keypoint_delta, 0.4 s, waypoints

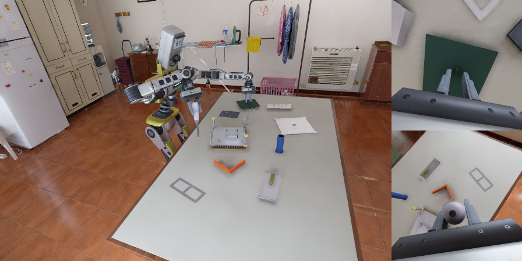R -47 546 1099, 23 82 -52, -91 0 -42, 35. L 375 825 1785, 0 100 -6, -100 -1 -6, 26. Base. Camera 873, -5 52 85, 100 9 0

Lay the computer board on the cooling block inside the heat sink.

R500499500481500492518500509 L499517500500501499500501499 B500500500
